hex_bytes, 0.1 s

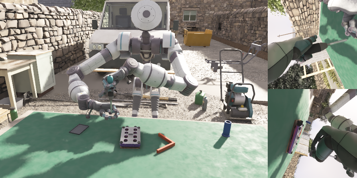R -122 565 1104, 45 16 -88, 89 -12 44, 0, tips 24 49 133, 28 65 135, 9 55 82. L -126 383 1038, 7 39 -92, 100 4 9, 0, tips 85 -118 97, 30 -39 89, 7 -40 73. Base. Camera 689, 0 33 95, 100 0 0

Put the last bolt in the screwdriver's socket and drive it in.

8007FD804800800800FFF8008008008008008008008008008047F88067F77FE7FFFFF800800800800800800800800800800800800
